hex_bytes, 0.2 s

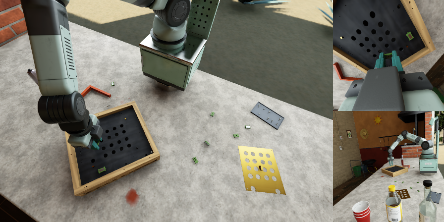R -220 529 197, 0 100 0, -7 0 -100, 22. Camera 644, 5 84 54, 100 -6 0

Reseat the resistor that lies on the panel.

6CB8DF84B8017F953BD21
